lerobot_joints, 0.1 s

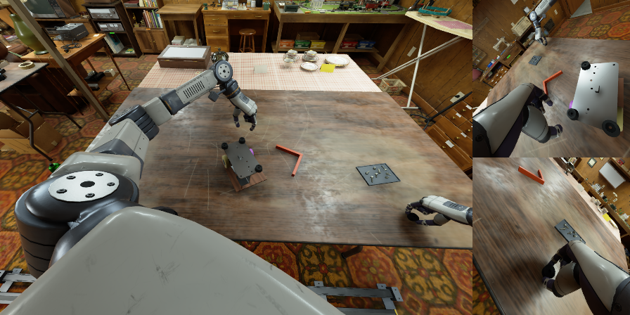R joints 47 41 -34 46 87 -70 -72, 631 -409 14, 0 0 -100, 57 82 0, 12, tips 15 28 124, 16 65 125, 7 45 62, -10 43 56, -22 42 51. L joints 56 51 -47 80 98 -81 -58, 574 289 162, 0 0 -100, -21 98 1, 28, tips 15 -17 124, 15 -76 125, 6 -44 74, -10 -40 66, -21 -39 60. Torso joints 681. Base. Head 32 52. Camera 113 40 625, 52 33 -79, 53 -85 0
{"right_j1.pos": 46.9, "right_j2.pos": 41.0, "right_j3.pos": -33.6, "right_j4.pos": 46.1, "right_j5.pos": 86.6, "right_j6.pos": -70.4, "right_j7.pos": -72.2, "right_grip.pos": 13, "right_thumb_x.pos": 15.3, "right_thumb_y.pos": 27.7, "right_thumb_z.pos": 123.7, "right_index_x.pos": 16.0, "right_index_y.pos": 65.1, "right_index_z.pos": 124.5, "right_middle_x.pos": 6.7, "right_middle_y.pos": 45.1, "right_middle_z.pos": 62.4, "right_ring_x.pos": -10.1, "right_ring_y.pos": 42.7, "right_ring_z.pos": 55.9, "right_little_x.pos": -21.6, "right_little_y.pos": 41.6, "right_little_z.pos": 51.2, "left_j1.pos": 55.7, "left_j2.pos": 50.9, "left_j3.pos": -46.6, "left_j4.pos": 80.4, "left_j5.pos": 97.8, "left_j6.pos": -81.3, "left_j7.pos": -58.3, "left_grip.pos": 29, "left_thumb_x.pos": 14.6, "left_thumb_y.pos": -16.8, "left_thumb_z.pos": 124.4, "left_index_x.pos": 15.0, "left_index_y.pos": -76.1, "left_index_z.pos": 125.2, "left_middle_x.pos": 6.0, "left_middle_y.pos": -44.0, "left_middle_z.pos": 73.8, "left_ring_x.pos": -9.7, "left_ring_y.pos": -40.1, "left_ring_z.pos": 65.9, "left_little_x.pos": -21.0, "left_little_y.pos": -38.9, "left_little_z.pos": 59.7, "t1.pos": 681.1, "forward.pos": 0.0, "left.pos": 0.0, "turn_left.pos": 0.0, "pan.pos": 32.3, "tilt.pos": 52.3}

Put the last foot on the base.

{"right_j1.pos": 46.8, "right_j2.pos": 41.4, "right_j3.pos": -33.5, "right_j4.pos": 47.1, "right_j5.pos": 86.6, "right_j6.pos": -70.7, "right_j7.pos": -71.5, "right_grip.pos": 0, "right_thumb_x.pos": 16.5, "right_thumb_y.pos": 42.9, "right_thumb_z.pos": 119.6, "right_index_x.pos": 17.8, "right_index_y.pos": 51.0, "right_index_z.pos": 120.4, "right_middle_x.pos": 6.7, "right_middle_y.pos": 44.4, "right_middle_z.pos": 63.0, "right_ring_x.pos": -10.2, "right_ring_y.pos": 42.7, "right_ring_z.pos": 55.7, "right_little_x.pos": -21.0, "right_little_y.pos": 40.7, "right_little_z.pos": 51.8, "left_j1.pos": 54.1, "left_j2.pos": 51.6, "left_j3.pos": -44.9, "left_j4.pos": 82.3, "left_j5.pos": 100.7, "left_j6.pos": -80.5, "left_j7.pos": -58.5, "left_grip.pos": 31, "left_thumb_x.pos": 14.6, "left_thumb_y.pos": -15.8, "left_thumb_z.pos": 124.4, "left_index_x.pos": 14.7, "left_index_y.pos": -76.3, "left_index_z.pos": 125.1, "left_middle_x.pos": 5.7, "left_middle_y.pos": -44.0, "left_middle_z.pos": 73.7, "left_ring_x.pos": -9.8, "left_ring_y.pos": -40.2, "left_ring_z.pos": 65.9, "left_little_x.pos": -20.9, "left_little_y.pos": -39.0, "left_little_z.pos": 59.7, "t1.pos": 681.1, "forward.pos": 0.1, "left.pos": -0.2, "turn_left.pos": 0.0, "pan.pos": 32.3, "tilt.pos": 52.3}
